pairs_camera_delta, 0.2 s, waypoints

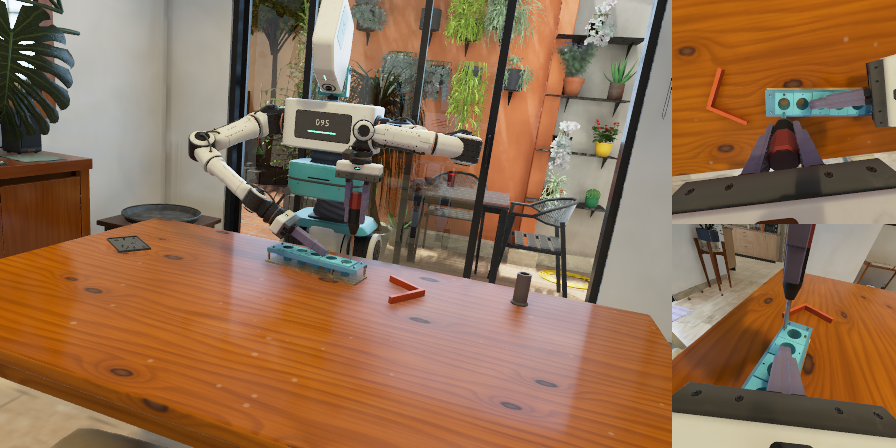R -40 82 1501, 80 59 -3, -19 21 -96, 0. L 55 -16 1465, -9 97 24, -94 -16 30, 34. Base. Camera 500, 10 -97 -23

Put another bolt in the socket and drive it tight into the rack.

R: position x=+0 y=+4 z=+2 rotation rx=+0.2 ry=+0.0 rz=+0.3 grip=+4 | L: position x=+0 y=+0 z=+1 rotation rx=-0.1 ry=+0.0 rz=+0.0 grip=-34 | base forward=+0 left=+0 turn_left=+0.0
